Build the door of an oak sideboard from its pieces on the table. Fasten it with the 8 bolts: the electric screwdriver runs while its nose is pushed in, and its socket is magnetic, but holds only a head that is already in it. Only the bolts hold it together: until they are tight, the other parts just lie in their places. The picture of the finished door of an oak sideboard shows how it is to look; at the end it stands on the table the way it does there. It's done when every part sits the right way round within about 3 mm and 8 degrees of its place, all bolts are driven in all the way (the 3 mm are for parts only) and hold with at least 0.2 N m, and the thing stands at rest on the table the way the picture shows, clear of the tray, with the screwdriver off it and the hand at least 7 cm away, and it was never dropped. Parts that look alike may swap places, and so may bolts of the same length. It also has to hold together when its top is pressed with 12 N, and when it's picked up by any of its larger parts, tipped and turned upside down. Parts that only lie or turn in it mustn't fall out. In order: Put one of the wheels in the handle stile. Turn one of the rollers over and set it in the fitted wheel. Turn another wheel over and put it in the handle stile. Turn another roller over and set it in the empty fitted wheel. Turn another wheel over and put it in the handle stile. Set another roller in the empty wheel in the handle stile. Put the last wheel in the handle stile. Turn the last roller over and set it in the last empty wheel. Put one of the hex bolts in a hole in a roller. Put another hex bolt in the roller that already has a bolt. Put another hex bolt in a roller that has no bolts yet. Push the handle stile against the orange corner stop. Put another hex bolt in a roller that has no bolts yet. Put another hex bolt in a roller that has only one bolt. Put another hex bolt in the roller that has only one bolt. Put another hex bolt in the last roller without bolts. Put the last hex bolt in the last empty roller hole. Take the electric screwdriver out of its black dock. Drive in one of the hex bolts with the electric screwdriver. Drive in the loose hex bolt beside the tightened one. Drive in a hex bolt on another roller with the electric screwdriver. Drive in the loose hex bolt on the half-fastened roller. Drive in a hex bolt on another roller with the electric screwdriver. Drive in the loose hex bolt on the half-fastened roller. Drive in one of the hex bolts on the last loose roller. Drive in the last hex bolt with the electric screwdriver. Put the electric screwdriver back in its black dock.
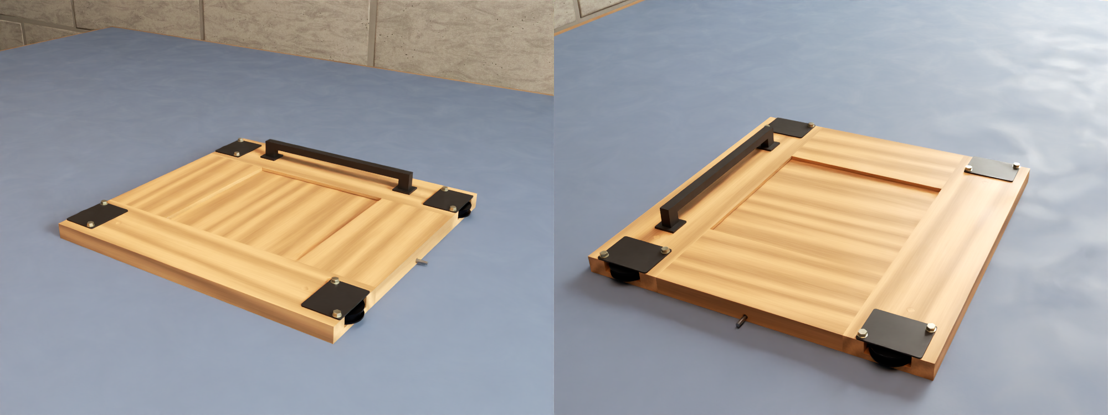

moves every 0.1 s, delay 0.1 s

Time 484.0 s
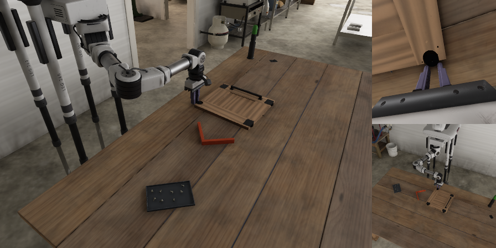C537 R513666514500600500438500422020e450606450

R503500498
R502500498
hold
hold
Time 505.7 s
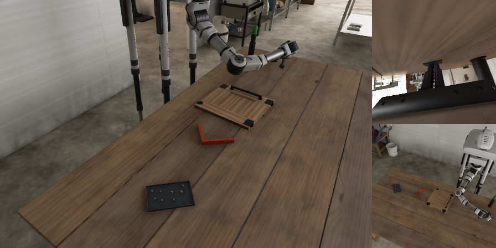C537 R648664646493562578400500491004e570638565

R500500500500500501504
hold
R500500500500500500500
hold
hold
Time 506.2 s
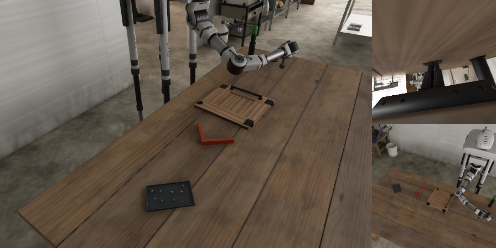C537 R648664646492562578400500491004e570638565

hold
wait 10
R500496500496500500500
R500491500492500499500
R500486499487500498500
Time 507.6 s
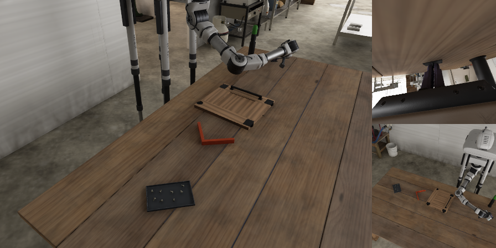C537 R648662646493566575400500491004e571635565

R500486496484500498500
R501488490481500499500
R503491484481500499500
R505493479481500498500e510471497
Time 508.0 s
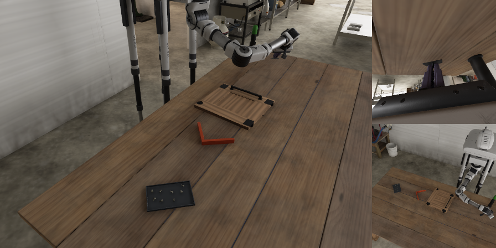C537 R649658642494582557400500491004e576622562

R505496475481500498500
R506498473481500498500
R506500472481500498500
R506500472481499498500
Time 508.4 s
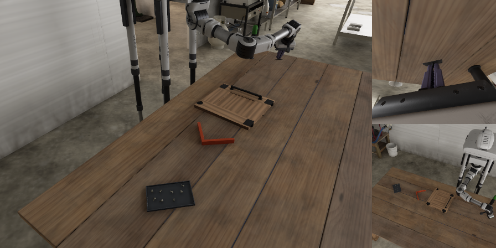C537 R651657632497594533400500491004e579611561

R506500471481500498500
R506499470481500498500
R506500470481500499500
R507499471481500499500
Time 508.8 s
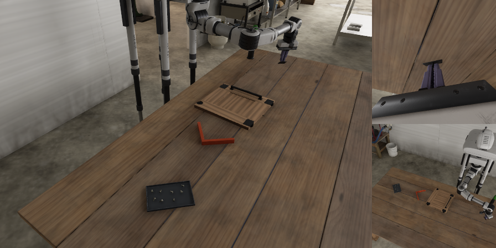C537 R653657621499600510400500490004e581603562

R507499471481500498500
R506499471481500498500
R505500471481500498500
R506500472481500498500
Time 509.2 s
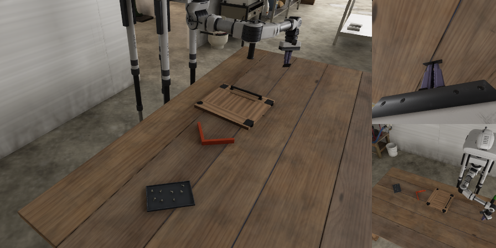C537 R656657607501598480400499491004e584593564

R506501474481500498500
R505502477481500498500
R504503479481500498500
R504503482481500498500
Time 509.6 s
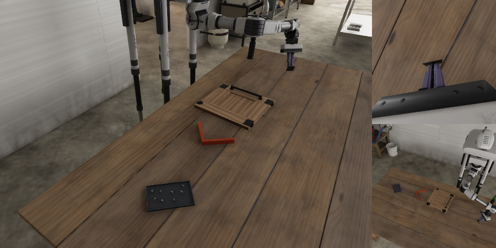C537 R658657597504589454400500491004e587589568

R503505485481500498500
R502506490481500498500
R501507493481500498500
R500507497482500498500e515499522
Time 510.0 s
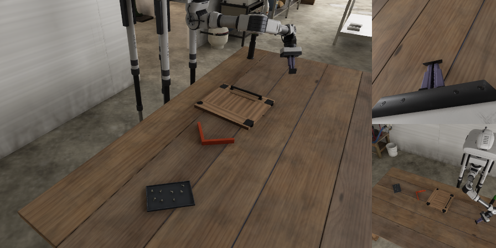C537 R659660593506573432400500491004e592588575

R499508499483500498500e515496524
R500506500485500499500
R500506500488500499500
R500505499492500499500
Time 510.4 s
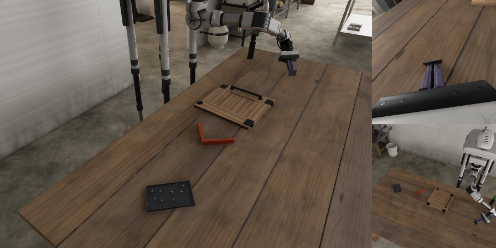C537 R659662592507557418400500491004e597588583

R500503499495500499500
hold
hold
hold
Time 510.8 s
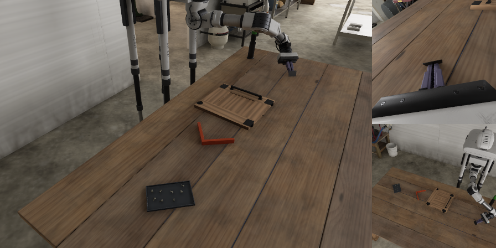C537 R659663592508553416400500491004e598589585

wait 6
R501502500
R501503500
R500504500
R500503501
hold
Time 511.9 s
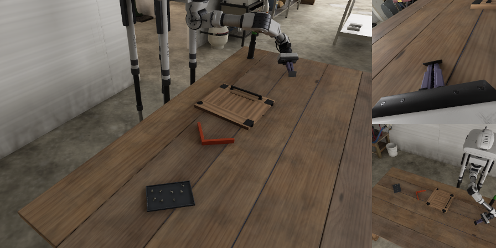C537 R659664592508553416400500491004e599590585

R500500500
hold
hold
hold
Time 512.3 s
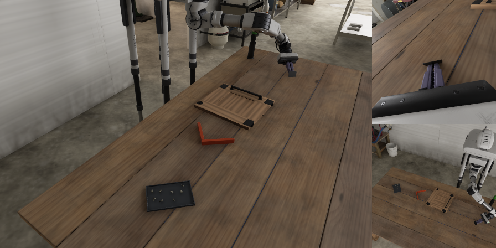C537 R659664592508553416400500491004e599590585

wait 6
R500500500500500500515
R500500500500500500506
hold
hold
hold
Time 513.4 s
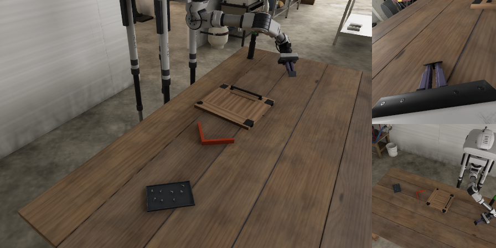C537 R659664592508553416400500491018e599590585

R499500501501500501500
R499501503503500501500
R500501504504500500500
R500501504504499500500
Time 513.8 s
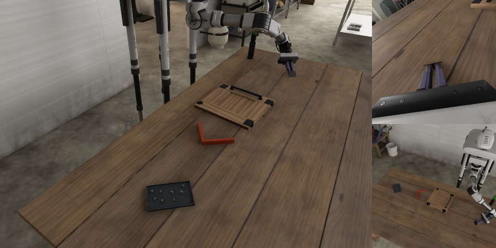C537 R659664593507556417400499491010e598590584

R500501503505499501500
R500500503505500501500
R500500503505500500500
R499501503505500500500
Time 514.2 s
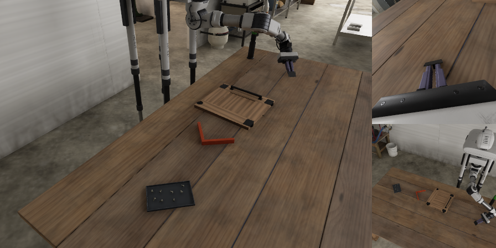C537 R659664594507561421400499490010e597589583

R499501503506500501500
R500500504506500501500
R500500503505500501500
R500501503505500500500
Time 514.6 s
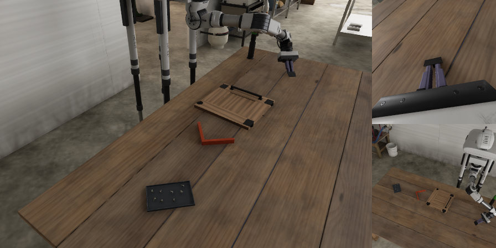C537 R659665596507567426400499490010e596589580

R500501503505500500500
R500501504505500500500
R499501504505500501500
R499501504506500501500
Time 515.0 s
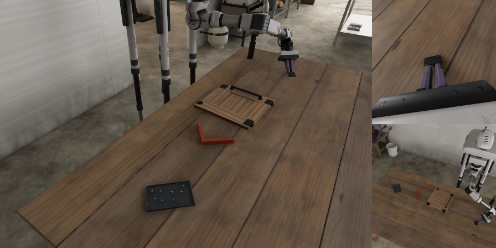C537 R659665597507572431400500490010e595589579

R500501503506500501500
R500500503506500501500
R500496502509500501500
R499491501512500501500
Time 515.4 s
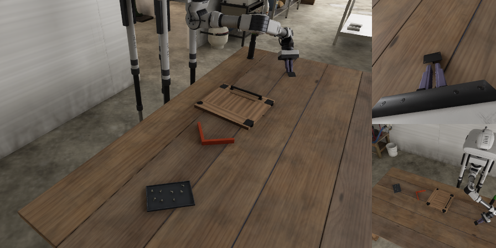C537 R659665598506578438401499490010e593589576

R500488497516500501500
R500487495518500502540
R500489492519500502540
R501491491519500502540
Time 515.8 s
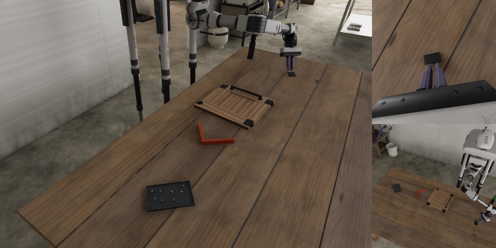C537 R659660597504590457401499490010e586588567

R501493489520500502540
R502493489520500502530
R502493488519501502500
R501494489519500502500
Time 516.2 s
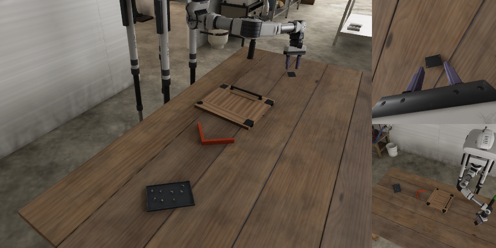C537 R659657593501599484401500490058e579591559

R501494489519500501500
R501494490519500501500
R501494491519500502500
R500495491518500502500
